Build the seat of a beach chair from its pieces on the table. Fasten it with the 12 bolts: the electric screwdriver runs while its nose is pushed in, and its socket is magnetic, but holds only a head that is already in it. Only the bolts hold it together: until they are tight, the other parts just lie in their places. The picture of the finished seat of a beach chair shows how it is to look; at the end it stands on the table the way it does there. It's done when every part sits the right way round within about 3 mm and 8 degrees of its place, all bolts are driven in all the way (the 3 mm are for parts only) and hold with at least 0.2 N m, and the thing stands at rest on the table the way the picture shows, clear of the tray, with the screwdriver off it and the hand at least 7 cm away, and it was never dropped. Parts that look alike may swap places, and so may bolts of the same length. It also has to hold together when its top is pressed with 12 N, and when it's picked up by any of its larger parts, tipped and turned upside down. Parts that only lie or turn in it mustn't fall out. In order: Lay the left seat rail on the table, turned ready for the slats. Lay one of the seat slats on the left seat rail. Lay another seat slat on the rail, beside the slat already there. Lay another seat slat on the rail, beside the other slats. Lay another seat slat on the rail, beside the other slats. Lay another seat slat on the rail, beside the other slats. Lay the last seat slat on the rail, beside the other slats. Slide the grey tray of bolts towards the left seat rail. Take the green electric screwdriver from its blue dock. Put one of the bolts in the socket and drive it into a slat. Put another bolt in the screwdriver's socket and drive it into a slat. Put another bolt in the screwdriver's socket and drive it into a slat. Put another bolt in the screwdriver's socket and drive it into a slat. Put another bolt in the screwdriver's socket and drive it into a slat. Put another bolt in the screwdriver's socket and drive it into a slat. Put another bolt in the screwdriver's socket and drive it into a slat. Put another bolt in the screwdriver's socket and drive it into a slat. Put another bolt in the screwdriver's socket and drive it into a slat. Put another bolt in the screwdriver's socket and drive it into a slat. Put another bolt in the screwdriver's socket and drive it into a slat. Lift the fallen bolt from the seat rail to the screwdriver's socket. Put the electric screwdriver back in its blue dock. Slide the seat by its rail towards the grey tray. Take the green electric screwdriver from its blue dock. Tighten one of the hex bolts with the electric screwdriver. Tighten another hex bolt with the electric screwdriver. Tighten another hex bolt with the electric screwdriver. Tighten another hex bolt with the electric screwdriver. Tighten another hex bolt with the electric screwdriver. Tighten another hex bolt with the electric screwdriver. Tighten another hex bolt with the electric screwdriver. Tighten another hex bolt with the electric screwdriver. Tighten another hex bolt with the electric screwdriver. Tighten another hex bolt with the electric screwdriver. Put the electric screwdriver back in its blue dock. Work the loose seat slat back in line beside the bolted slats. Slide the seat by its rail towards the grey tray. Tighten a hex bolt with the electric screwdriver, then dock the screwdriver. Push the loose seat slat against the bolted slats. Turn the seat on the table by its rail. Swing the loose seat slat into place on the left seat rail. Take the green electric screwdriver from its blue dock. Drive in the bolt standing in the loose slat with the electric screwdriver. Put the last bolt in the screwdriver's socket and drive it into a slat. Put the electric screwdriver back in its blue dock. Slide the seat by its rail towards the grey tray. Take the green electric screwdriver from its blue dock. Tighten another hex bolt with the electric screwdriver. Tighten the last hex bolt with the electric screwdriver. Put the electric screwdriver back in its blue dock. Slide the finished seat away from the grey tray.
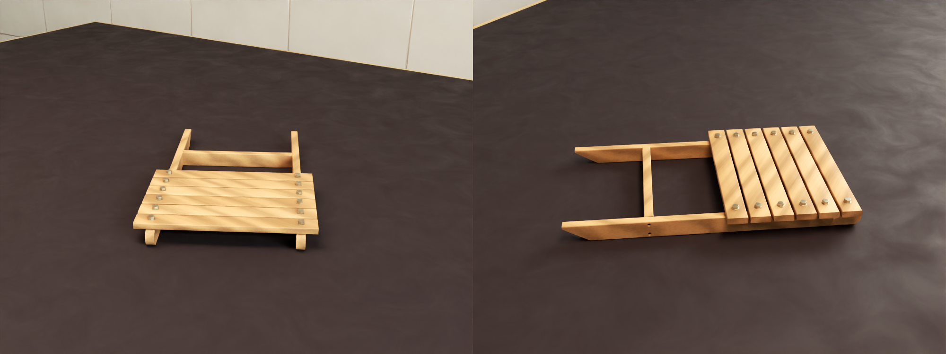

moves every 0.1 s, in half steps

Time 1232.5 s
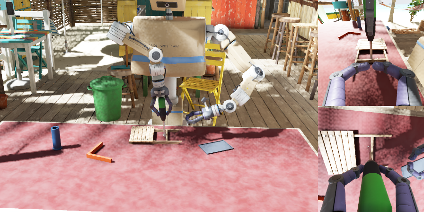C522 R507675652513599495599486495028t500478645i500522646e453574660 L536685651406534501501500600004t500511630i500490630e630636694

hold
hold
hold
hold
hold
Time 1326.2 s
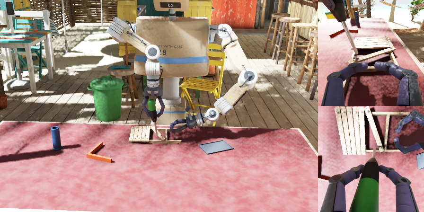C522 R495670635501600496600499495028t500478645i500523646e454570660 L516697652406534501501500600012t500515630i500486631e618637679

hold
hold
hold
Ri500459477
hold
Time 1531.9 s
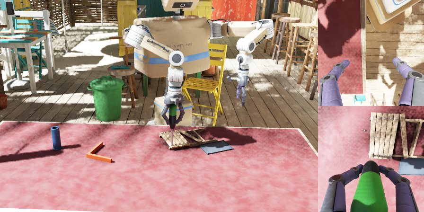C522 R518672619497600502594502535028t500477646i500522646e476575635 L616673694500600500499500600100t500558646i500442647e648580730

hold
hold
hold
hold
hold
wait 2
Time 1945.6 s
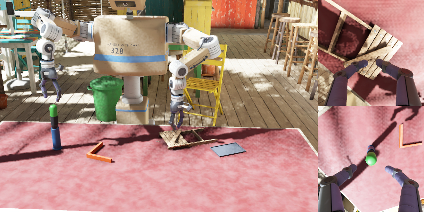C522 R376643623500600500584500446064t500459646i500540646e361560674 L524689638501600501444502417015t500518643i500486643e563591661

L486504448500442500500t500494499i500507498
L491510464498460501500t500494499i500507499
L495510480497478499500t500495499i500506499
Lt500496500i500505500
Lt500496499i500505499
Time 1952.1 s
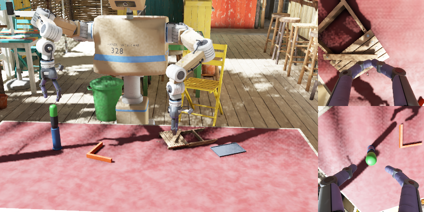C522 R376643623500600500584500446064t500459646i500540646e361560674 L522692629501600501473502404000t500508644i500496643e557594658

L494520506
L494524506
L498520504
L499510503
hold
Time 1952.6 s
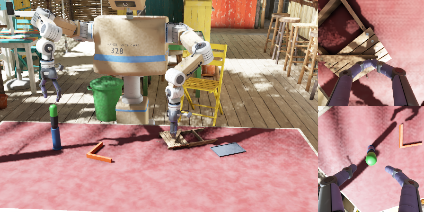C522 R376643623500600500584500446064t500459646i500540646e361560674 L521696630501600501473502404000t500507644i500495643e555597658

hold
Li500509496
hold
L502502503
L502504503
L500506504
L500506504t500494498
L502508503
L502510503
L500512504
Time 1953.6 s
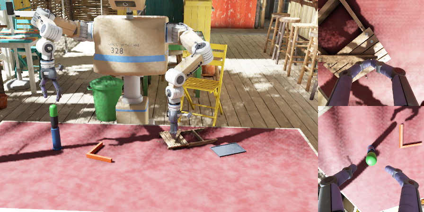C522 R376643623500600500584500446064t500459646i500540646e361560673 L521697629501600501473501404000t500506643i500494644e555598658

hold
L501514506
L501516506
L500518507
hold
L501498502500500500500
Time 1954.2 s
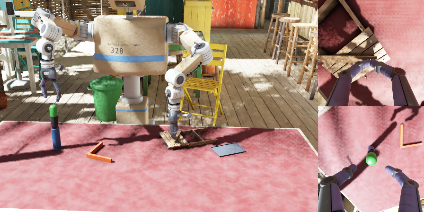C522 R376643623500600500584500446064t500459646i500540646e361560673 L520697629501600501474501404000t500505642i500493644e555598658

hold
hold
hold
hold
hold
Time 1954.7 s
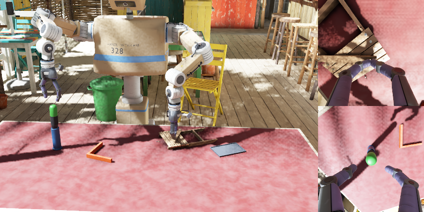C522 R376643623500600500584500446064t500459646i500540646e361560674 L521696629501600500474501404000t500506643i500494644e555598658

hold
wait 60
L500504504
L499508503
L502510503
L502512503
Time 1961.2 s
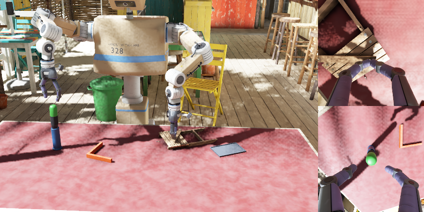C522 R376643623500600500584500446064t500459646i500540646e361560673 L521697628501600500474500404000t500505643i500493644e555598658

L503514505
L501516506
L501518506
L501520506
L501522506
L501524506
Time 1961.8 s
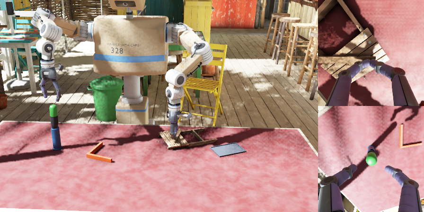C522 R376643623500600500584500446064t500459646i500540646e361560673 L521697628500600500474500404000t500504642i500493644e555598658

hold
L502524508
hold
hold
hold
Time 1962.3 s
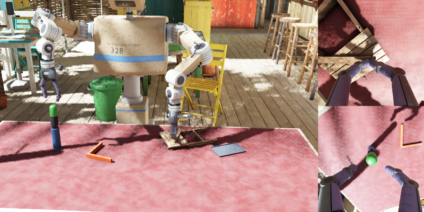C522 R376643623500600500584500446064t500459646i500540646e361561673 L521697628500600500474500404000t500504641i500492643e554598658

hold
hold
hold
L501522509
hold
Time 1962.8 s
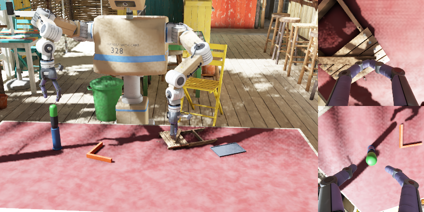C522 R376643623500600500584500446064t500459646i500540646e361561673 L521698628500600500474500404000t500503641i500494643e554599658

hold
hold
hold
hold
hold
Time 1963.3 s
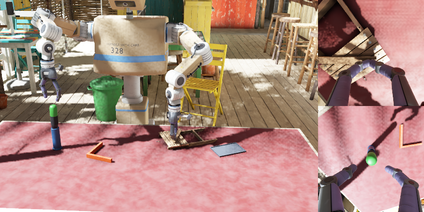C522 R376643623500600500584500446064t500459646i500540646e361560673 L521698628500600500474500404000t500503641i500494643e554599658

hold
hold
hold
hold
hold
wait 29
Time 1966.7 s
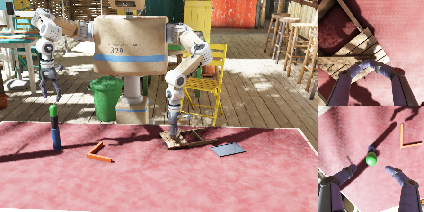C522 R376643623500600500584500446064t500459646i500540646e361560673 L521698628500600500474500404000t500503641i500494643e554599658

hold
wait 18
L504518507502498499500
L507518505502494499500
L509518504500492500500
L514518504500492500500
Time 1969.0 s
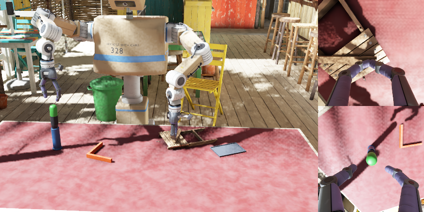C522 R376643623500600500584500446064t500459646i500540646e361560673 L521698628500600500477500403000t500503641i500494643e555599658

L515520503502492499500
L515520503501492497500
L518520503501492497500
L521520504499492498500
L523520503501492497500
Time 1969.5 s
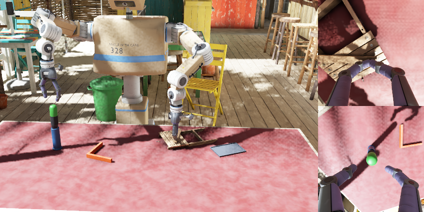C522 R376643623500600500584500446064t500459646i500540646e361560673 L522698628499600501482501402000t500503641i500494643e556599659

L523520503501490497500
L523520503501490497500
L524520505501490497500t500503502i500504500
L526522506501490497500t500503503
L525522507501490497500t500504503i500503501
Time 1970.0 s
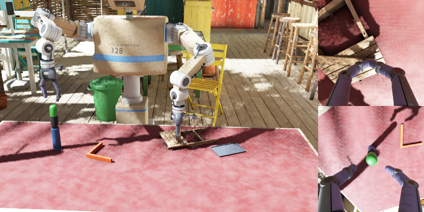C522 R376643623500600500584500446064t500459646i500540646e361560673 L525699627499600500491500400000t500503641i500494643e558600660

L528522505500488496500
L526522506501490497500
L522522506501494497500
hold
hold
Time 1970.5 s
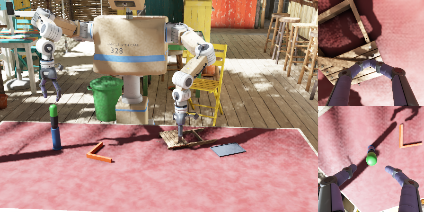C522 R376643623500600500584500446064t500459646i500540646e361561673 L529701628500600501497501400000t500506643i500494644e559601661

Lt500500501i500504499
Lt500499500i500506498
L500496504500500500500t500498500i500507497
Lt500497499i500508496
Lt500495499i500509496
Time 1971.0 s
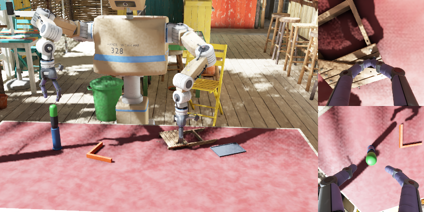C522 R376643623500600500584500446064t500459646i500540646e361560674 L529701627500600501497501400000t500506644i500495644e559601661

Lt500494498i500511495
hold
Lt500494497i500512494
Lt500493497
hold
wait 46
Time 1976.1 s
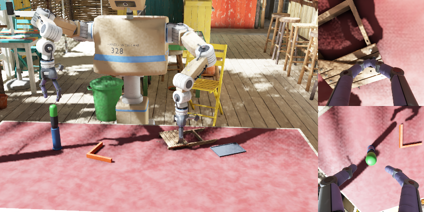C522 R376643623500600500584500446064t500459646i500540646e361560674 L529701627500600501497501400000t500505644i500495645e559601661

hold
hold
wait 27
L499492503t500491496i500516492
L501472502t500485492i500524486
L502452503t500484491i500526485
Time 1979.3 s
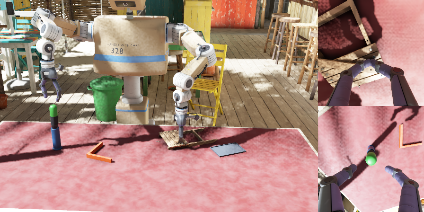C522 R376643623500600500584500446064t500459646i500540646e361560674 L529699627500600501497501400000t500505644i500495645e560600661

L504446514500502500500t500484491i500526484
L503454529500508500500
L502468536500522500500t500483491
L501486541500538500500t500484491
L499496547500556500500t500490494i500517490
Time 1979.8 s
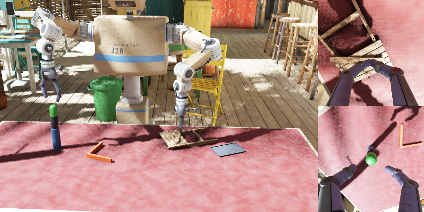C522 R376643623500600500584500446064t500459646i500540646e361560674 L529690634500600500482500402000t500504644i500496645e567594663

L500500551501566502500t500503500i500500499
L500498548501572502500t500511502i500490502
L502498547502574499500t500511502i500489502
L499498547500574500500t500512502i500487502
L497498546500574500500t500506501
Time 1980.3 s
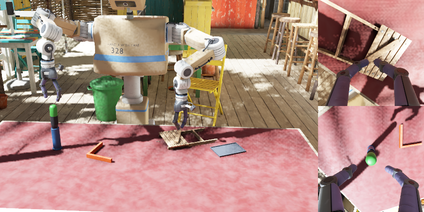C522 R376643623500600500584500446064t500459646i500540646e361560674 L530691646500600500427500431014t500516646i500486647e571593666

L498498545500574500500t500508500i500491500e505490501
L501500546500572500500
L503504549500566500500t500508500i500491500
L502508547500560500500
L500516537500548500500t500504500
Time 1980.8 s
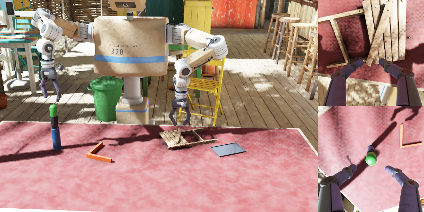C522 R376642623500600500584500446064t500459646i500540646e361561674 L530692657500600499401500487036t500526646i500474647e574592667

L500518521500532500500
L501512509502516499500
hold
L499498503500500500500
hold
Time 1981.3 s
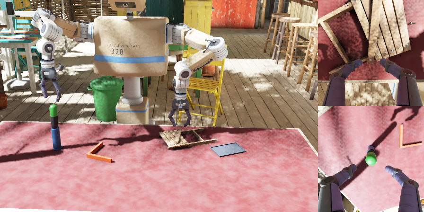C522 R376643623500600500584500446064t500459646i500540646e361561674 L530695660500600500400500502039t500528646i500472647e574594667

hold
hold
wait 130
L498496492t500497499i500505499
L494496473500504500500t500493498i500510497
L491494452500506500500t500488497i500517495
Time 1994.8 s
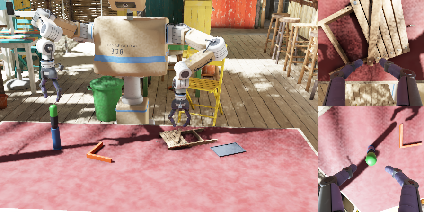C522 R376643623500600500584500446064t500459646i500540646e361561674 L530695657500600500400500503033t500525645i500476646e573594667

L490494439500510500500t500483495i500524491
L489494433500512500500t500503502i500495502
L487492434498512501500
L486494436498512501500
L489498444498510501500
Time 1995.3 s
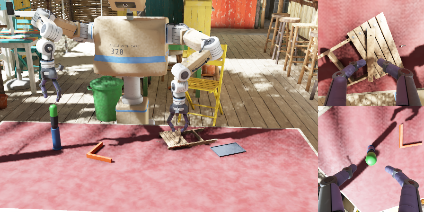C522 R376643623500600500584500446064t500459646i500540646e361561674 L527694642500600500401500512026t500522646i500480645e565593662

L492506458499506498500t500501500
L498516476499504498500
L501516490
L502508499
hold
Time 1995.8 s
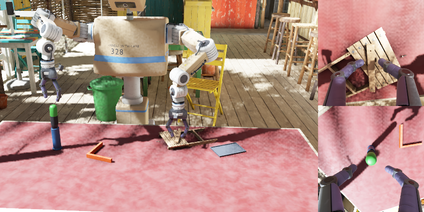C522 R376643623500600500584500446064t500459646i500540646e361561674 L526697634500600500401500516032t500524646i500476646e560595660

hold
hold
hold
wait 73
L499502503t500497499i500503499
L501512502t500493498i500509498
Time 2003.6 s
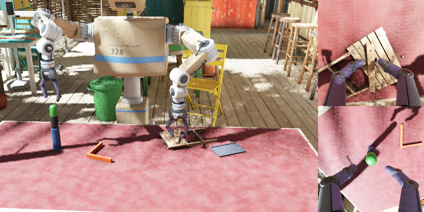C522 R376643623500600500584500446064t500459646i500540646e361561674 L526698634500600500401500516029t500523646i500477646e561595660

L501518502t500488496i500516495
L498516501t500484494i500523491
L498510501t500504502i500495502
Lt500508503i500490504
Lt500505503i500495504
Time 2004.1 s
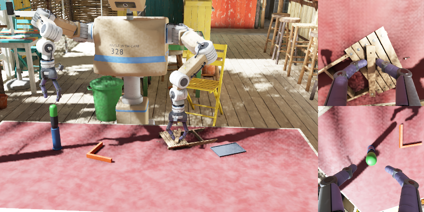C522 R376643623500600500584500446064t500459646i500540646e361561674 L526701634500600500401500516023t500521646i500481646e559597660

Lt500496499i500505499
Lt500493498i500510497
Lt500493498i500511497
Lt500494498i500509497
Lt500493498i500510497
Lt500491497i500511496
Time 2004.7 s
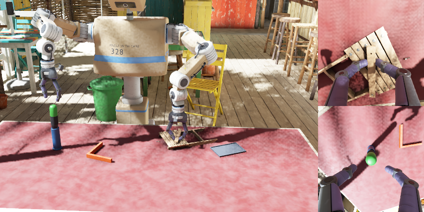C522 R376643623500600500584500446064t500459646i500540646e361561674 L526701633500600500401500516014t500516645i500486645e559597660

Lt500491497i500513495
Lt500490496i500515494
Lt500491497i500513495
L499496503t500489496i500517493
L498496504500504500500t500488495i500518492
L493496504500508500500t500487495i500520492
L489496504500510500500t500486495i500521491
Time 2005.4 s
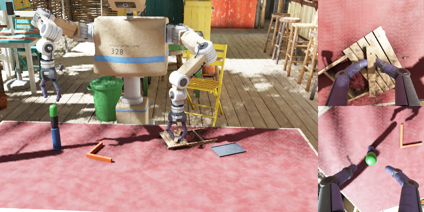C522 R376643623500600500584500446064t500459646i500540646e361561674 L525701634500600500402500520013t500516645i500486645e559597660

L489496504500512500500t500485494i500522490
L490496506500514500500t500484493i500523489
L488496507500514500500t500483493i500524488
L486496508500514500500t500482492i500525487
L486496508500514500500i500527486
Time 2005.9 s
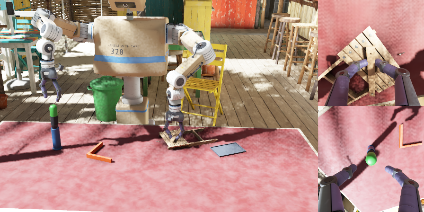C522 R376643623500600500584500446064t500459646i500540646e361561674 L521701635500600500405500532012t500515645i500486645e557597659

L486496508500514500500t500481491i500528485
L485496506500514500500t500480491i500529485
L488496507500514500500t500480490i500530484
L488494507500514500500t500479490i500531483
L487494510500514500500
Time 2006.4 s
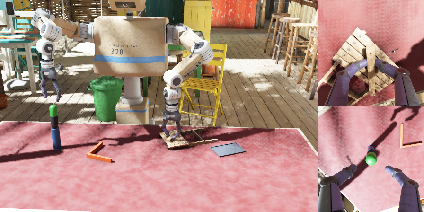C522 R376643623500600500584500446064t500459646i500540646e361561674 L518700636500600500410500544012t500515645i500487645e555596658

L487496510500514500500
L491498508500512500500
L492498507498510501500
L494496506498508501500
hold
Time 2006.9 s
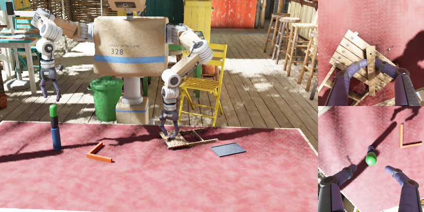C522 R376643623500600500584500446064t500459646i500540646e361561674 L515700637500600500414500552012t500515645i500487645e553596657

L498498501
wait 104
L499500503
hold
L501502502
hold
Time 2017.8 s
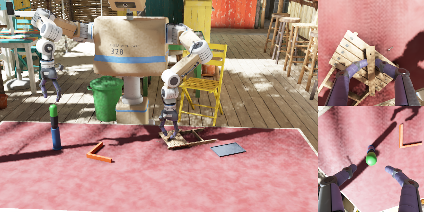C522 R376643623500600500584500446064t500459646i500540646e361561674 L515700637500600500414500552012t500515645i500487645e553596657

L501504502
hold
L499504503
L501506502
L502506503
L502508503
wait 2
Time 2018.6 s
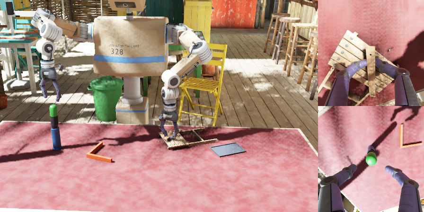C522 R376643623500600500584500446064t500459646i500540646e361561674 L515701637500600500414500552011t500515645i500487645e553597657

hold
L501502502t500485493i500521488
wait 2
Lt500485492i500522487
Lt500484492
hold
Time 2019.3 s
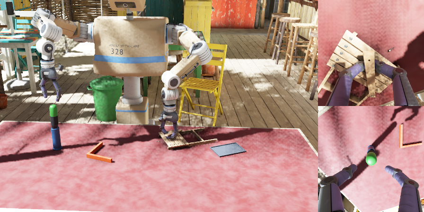C522 R376643623500600500584500446064t500459646i500540646e361561674 L515702637500600500414500552000t500507643i500496642e553597657

hold
Li500523487
hold
hold
Li500524486
Lt500483491
hold
hold
Li500524485
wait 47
Lt500485492i500521487
L501498502t500495498i500508496
L501496502t500512502i500487503
Lt500519503i500478504
hold
Lt500515502i500485502
